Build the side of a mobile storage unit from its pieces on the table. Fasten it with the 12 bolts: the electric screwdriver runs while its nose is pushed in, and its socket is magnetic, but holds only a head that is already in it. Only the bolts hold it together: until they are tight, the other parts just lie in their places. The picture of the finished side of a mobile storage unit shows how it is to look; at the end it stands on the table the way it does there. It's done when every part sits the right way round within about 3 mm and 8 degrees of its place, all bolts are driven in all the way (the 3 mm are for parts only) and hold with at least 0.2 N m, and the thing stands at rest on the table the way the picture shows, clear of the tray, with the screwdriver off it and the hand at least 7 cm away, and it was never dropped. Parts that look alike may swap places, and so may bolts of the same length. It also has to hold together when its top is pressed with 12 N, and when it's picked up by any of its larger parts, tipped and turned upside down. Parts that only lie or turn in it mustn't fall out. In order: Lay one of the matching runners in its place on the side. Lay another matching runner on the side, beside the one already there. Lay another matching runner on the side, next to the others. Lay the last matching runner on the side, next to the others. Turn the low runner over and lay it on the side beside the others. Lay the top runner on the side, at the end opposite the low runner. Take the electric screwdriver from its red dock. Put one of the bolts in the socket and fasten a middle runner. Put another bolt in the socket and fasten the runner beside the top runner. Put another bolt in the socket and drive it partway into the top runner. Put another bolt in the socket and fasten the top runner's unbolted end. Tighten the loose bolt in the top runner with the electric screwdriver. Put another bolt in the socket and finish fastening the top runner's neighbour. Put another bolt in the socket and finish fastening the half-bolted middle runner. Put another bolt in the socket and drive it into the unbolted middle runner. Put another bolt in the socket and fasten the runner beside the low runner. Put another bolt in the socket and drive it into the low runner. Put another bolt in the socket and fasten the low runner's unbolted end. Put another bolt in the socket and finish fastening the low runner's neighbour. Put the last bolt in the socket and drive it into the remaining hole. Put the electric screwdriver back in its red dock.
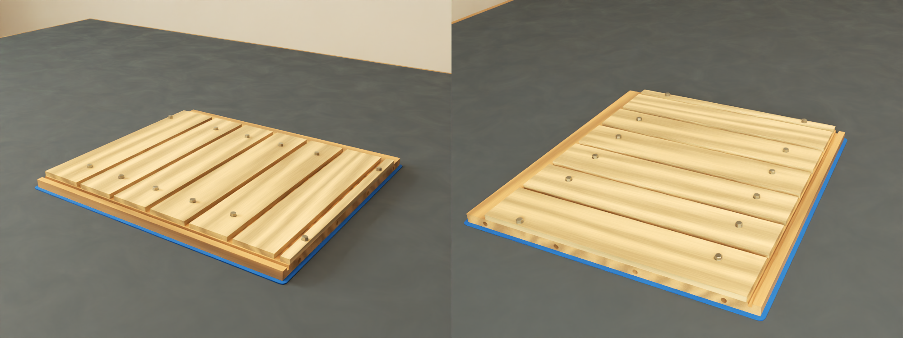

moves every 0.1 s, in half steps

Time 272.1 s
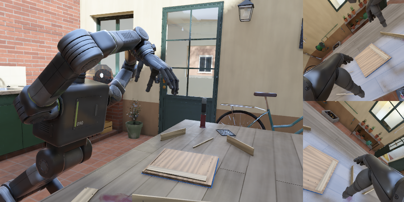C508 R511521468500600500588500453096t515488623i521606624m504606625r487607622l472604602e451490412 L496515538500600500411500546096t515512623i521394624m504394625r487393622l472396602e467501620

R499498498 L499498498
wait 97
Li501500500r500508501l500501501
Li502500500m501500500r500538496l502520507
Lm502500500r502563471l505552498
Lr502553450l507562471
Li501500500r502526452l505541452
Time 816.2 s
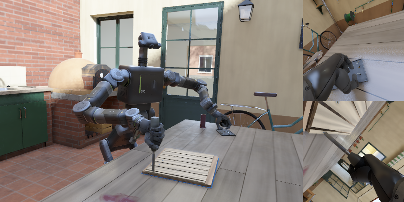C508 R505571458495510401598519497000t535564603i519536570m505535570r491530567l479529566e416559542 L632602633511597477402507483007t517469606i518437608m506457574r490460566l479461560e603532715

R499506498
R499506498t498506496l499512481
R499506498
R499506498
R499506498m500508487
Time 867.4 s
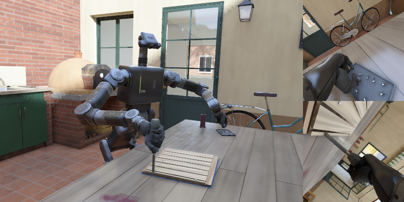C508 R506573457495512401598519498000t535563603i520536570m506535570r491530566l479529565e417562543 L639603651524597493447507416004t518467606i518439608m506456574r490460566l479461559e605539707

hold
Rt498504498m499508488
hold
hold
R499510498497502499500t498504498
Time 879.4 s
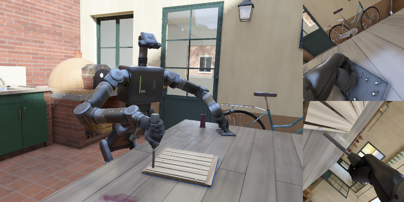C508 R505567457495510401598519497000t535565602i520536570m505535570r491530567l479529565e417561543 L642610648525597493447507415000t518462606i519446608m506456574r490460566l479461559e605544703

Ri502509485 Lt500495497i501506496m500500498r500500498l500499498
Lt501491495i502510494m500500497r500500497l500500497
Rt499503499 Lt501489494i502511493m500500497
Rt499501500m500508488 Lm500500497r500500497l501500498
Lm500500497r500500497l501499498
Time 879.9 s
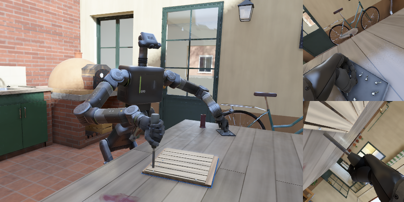C508 R505567457495510401598519497000t535564603i520536570m505535570r491530567l479529565e417561543 L642610648525597493447507415000t518461605i520449607m507456570r490460563l479461556e605544703

Lm500500497l501499498
Rt499502499 Lm500500497r500500497l500500498
Li502511493m500500497l500500498
Lm500500497r500499497l500500498
Lm500500497l500499498
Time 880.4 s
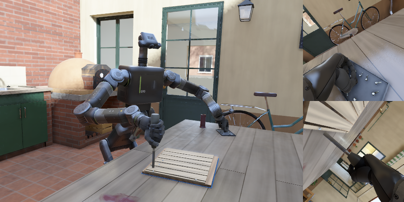C508 R505567457495510401598519497000t535563603i520536570m505535570r491530567l479529565e417561543 L642610648525597493447507415000t518461605i519449607m507456565r490459558l479460553e605544703

Lr500499498
Lm500499498l500499499
Rm501508488 Lr500499499l500499499
hold
Lr499499499
R502494504 L499498503r499499499
R514486515506500499500 L498484501
R533480531513498496500 L496468497498502501500
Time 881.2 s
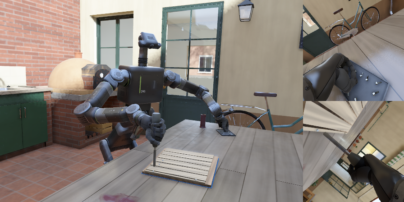C508 R506566458495512401598519497000t535563603i520536570m506535570r491530567l479529565e417561542 L642609648525597493447508415000t518461605i519449607m507455563r490458556l478458551e605544704

R554484547522498494500m500508488 L488462484494510505500
R569494560526498494500 L474468470488520512500
R577502567528496493500 L464474449480532519500
R579506566530496492500m499508488 L454478429474540524500
R577506567530496492500 L450480424470544526500
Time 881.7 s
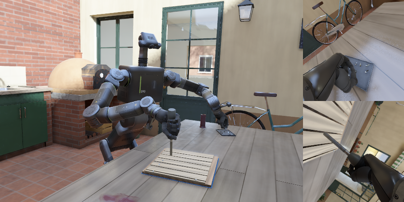C508 R527567475499535406599512504000t535563603i520536570m505535570r491530566l479529565e430563540 L633602634506596474428486432000t518461606i519449608m507455563r490457556l478458551e605539706

R576504570529496490500 L447480423470546526500
R575504568529498490500i501510485 L445482424470546526500
R575504568530498492500 L447484423471544527500
R574504566530496492500 L450482420471544527500
R573504564530496492500 L453482421470544526500t502489494e505506487
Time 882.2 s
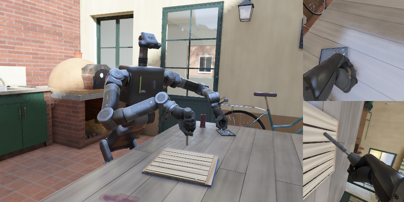C508 R547570493505557418600503509000t535563603i520536570m505535570r491530566l479529565e448567541 L618597613469584455416454472000t518461606i519449607m507455563r490457556l478458551e605538707

R575504563530496492500 L453480421470546526500
R578500564530496492500t499503498 L450480420470546526500
R575498563527496491500 L448480421470544526500
R573500564527496491500t498504498 L445480418470544526500
R576504565529496490500t499503499 L446482415470544526500
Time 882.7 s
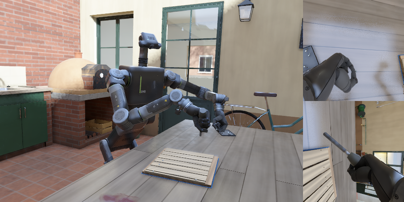C508 R568572510512575435599494511000t535564603i520536570m505535570r491530566l479529565e467568545 L604592592433560456428434520000t518461606i519449608m507455563r490457556l478458551e606545698

R576506565530498492500t499502499m500508488e561484515 L447486414472544525500
R578508564530496492500 L448486412472544525500
R572510561527496491500 L454484418474542524500
R552514557519498493500 L468490449483526515500
R532512551510498497500 L487494482492510506500
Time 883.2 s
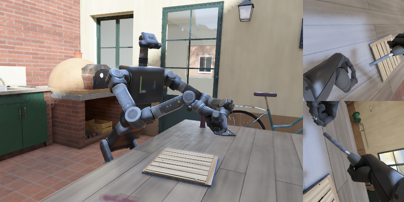C508 R586577526518586452598486511000t535563603i520536570m505535570r491530566l479529565e482566551 L593589574412538472452430553000t518461606i519449607m507455563r490457556l478458551e605556679

R515514548m501508488
R508514543501500497500 L496498502
R501510526
hold
hold
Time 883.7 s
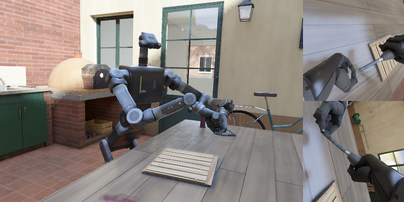C508 R589580533519586453598484511000t535563603i520536570m506535570r491530566l479529565e483569555 L593589574412538472453430554000t518461606i519449607m507455563r490457556l478458551e604557679

hold
hold
Rm500508488
hold
hold
hold
hold
hold
Rm499508488
hold
hold
hold
hold
Ri502509485
Rm500508488
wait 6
Rm501508488
hold
R500496504501500502500
R506494508
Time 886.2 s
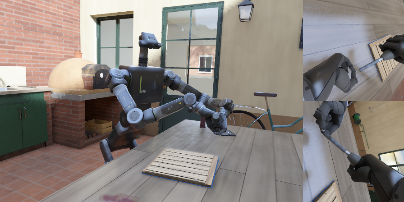C508 R589580533519586453598485511000t535563603i520536570m506535570r491530566l479529565e483569555 L593589574412538472453430554000t518461606i519449607m507455563r490457556l478458551e604557679

R507494510
R505496511 L498496501
R500498509m500508488
R498498505
hold
